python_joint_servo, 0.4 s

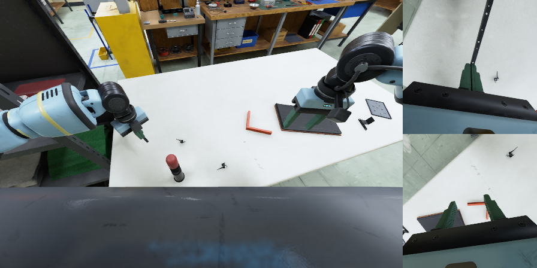R joints 141 62 -121 119 -79 80 -122, 418 -311 1021, 0 0 -100, 10 99 0, 60. L joints 92 51 -84 106 76 -84 102, 467 258 883, 0 -1 -100, 73 -68 1, 0. Torso joints 458. Base. Head 0 56. Camera 153 0 1362, 56 0 -83, 0 -100 0
right.servo_j([2.462, 1.080, -2.112, 2.072, -1.382, 1.404, -2.130])
right.gripper.move(0.060)
left.servo_j([1.603, 0.894, -1.472, 1.856, 1.335, -1.474, 1.780])
left.gripper.move(0.000)
torso.move(0.458)
base.move(0.000, 0.000, 0.000)
head.move(-0.002, 0.978)

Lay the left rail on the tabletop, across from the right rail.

right.servo_j([2.461, 1.082, -2.112, 2.071, -1.382, 1.404, -2.133])
left.servo_j([1.604, 0.892, -1.472, 1.856, 1.334, -1.475, 1.783])
left.gripper.move(0.005)
base.move(0.006, -0.017, 0.000)
